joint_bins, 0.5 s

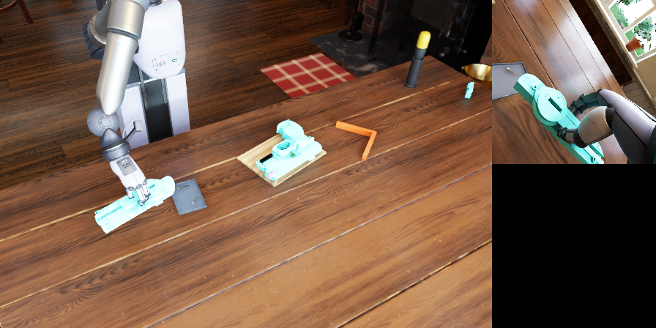R joints 136 -11 -29 110 -88 36 79, 501 -249 103, -11 -3 -99, 98 18 -11, 26, tips 12 19 104, 19 57 105, 5 57 105, -8 36 47. Torso joints 698. Base. Camera 1284 -405 884, -64 38 -67, 50 86 1

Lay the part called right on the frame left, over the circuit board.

128 128 128 127 128 128 128 35 128 128 128 128 128 128 128 128 128 128 128 128 128 132 255 127
